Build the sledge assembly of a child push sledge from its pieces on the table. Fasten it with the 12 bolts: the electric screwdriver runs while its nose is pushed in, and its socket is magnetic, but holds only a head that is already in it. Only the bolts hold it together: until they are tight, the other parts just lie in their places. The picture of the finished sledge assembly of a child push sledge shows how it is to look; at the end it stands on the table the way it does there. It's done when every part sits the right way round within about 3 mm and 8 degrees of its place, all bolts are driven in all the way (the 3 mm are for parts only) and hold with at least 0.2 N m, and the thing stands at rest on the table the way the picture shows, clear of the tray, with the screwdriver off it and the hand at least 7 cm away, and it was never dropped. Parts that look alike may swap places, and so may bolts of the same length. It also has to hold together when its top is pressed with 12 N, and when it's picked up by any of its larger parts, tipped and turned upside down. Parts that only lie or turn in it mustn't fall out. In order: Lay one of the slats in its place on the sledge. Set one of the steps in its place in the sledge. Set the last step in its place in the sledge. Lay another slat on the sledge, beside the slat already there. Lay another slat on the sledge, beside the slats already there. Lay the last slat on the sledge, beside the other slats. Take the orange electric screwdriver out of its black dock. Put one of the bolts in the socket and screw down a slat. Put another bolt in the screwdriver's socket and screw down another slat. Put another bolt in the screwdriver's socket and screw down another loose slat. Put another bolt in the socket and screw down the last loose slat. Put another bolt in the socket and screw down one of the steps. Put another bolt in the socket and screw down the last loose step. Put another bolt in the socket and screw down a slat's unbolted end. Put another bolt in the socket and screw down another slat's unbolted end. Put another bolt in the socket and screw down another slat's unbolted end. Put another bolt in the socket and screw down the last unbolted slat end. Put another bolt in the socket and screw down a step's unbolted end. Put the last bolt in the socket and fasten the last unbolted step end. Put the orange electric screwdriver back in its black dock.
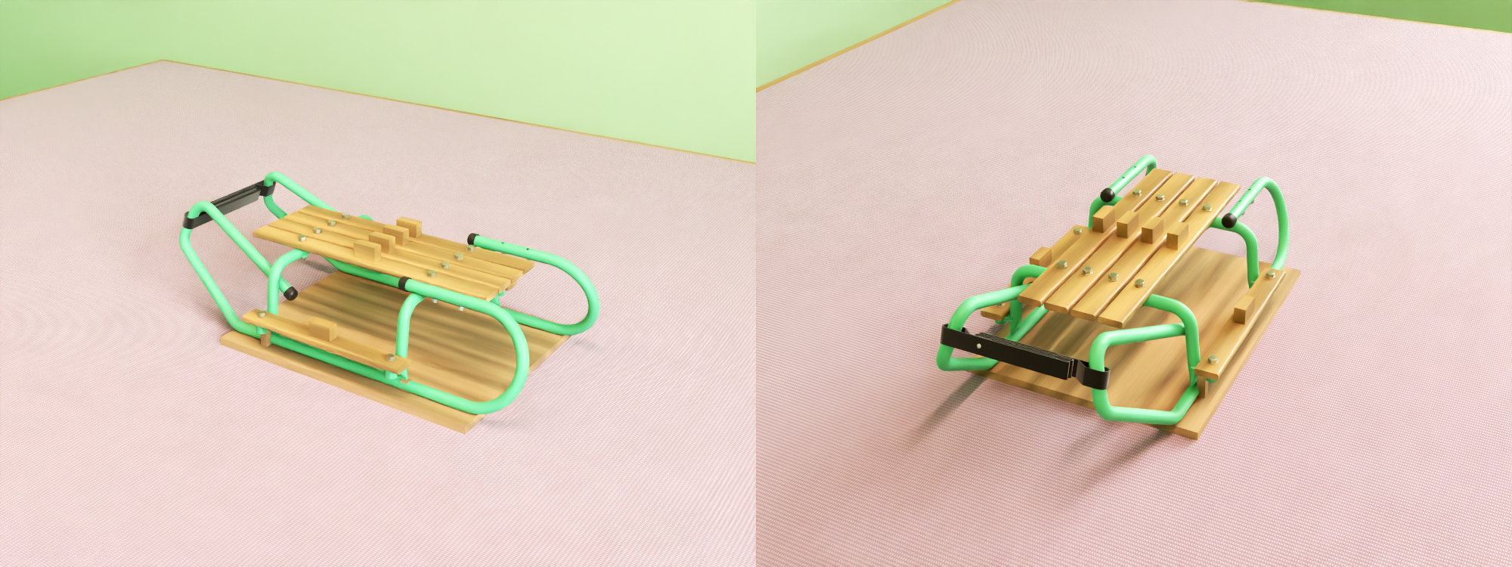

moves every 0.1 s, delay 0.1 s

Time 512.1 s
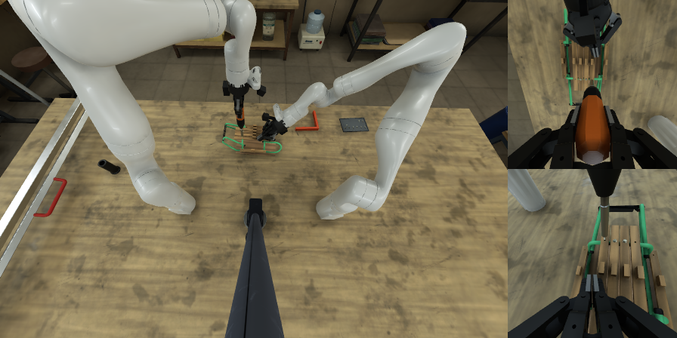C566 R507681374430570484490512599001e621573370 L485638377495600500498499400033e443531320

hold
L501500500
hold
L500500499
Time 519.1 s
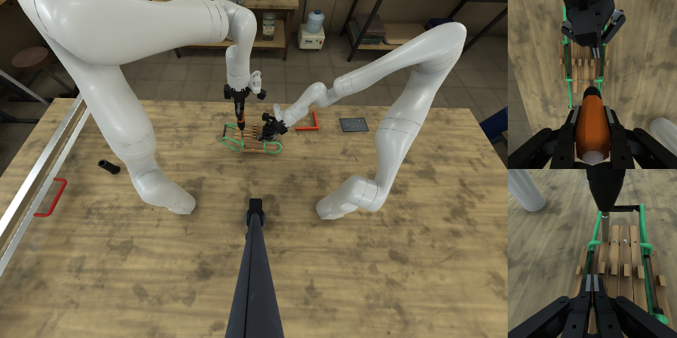C566 R507680374430570485490512599001e621573370 L486642377495600499499499400033e444532321

hold
L500504499
hold
hold
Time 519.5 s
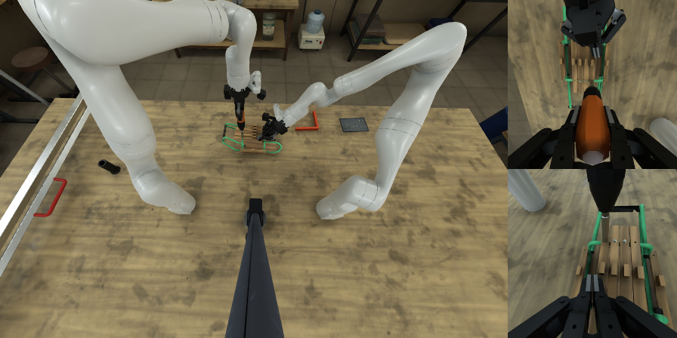C566 R507680374430570485490512599001e621573370 L486642377495600500498499400033e444532321

hold
hold
hold
hold
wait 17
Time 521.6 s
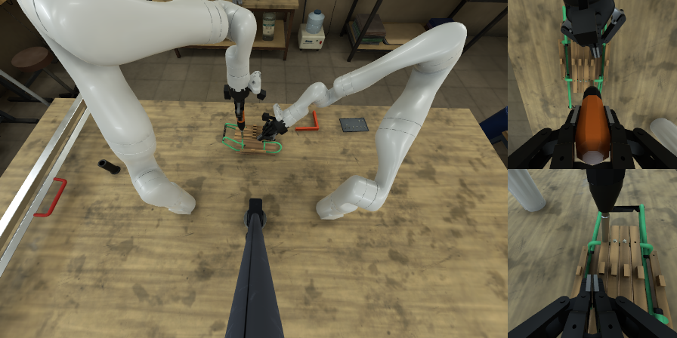C566 R507680374430570485490512599001e621573370 L486642377495600500498499400033e444532321

hold
hold
hold
hold
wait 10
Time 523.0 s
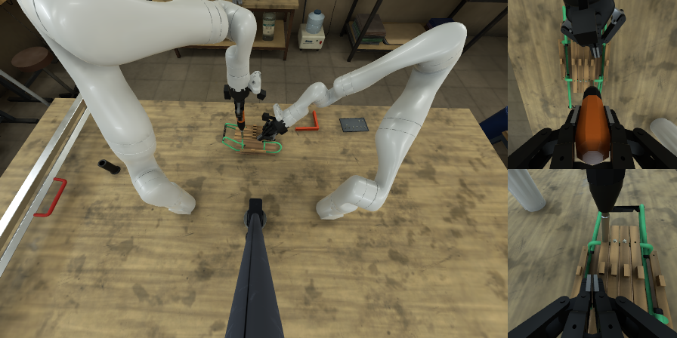C566 R507680374430570485490512599001e621573370 L486642377495600500498499400033e444532321

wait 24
L500503500
L500502500
L499501500
L499499500
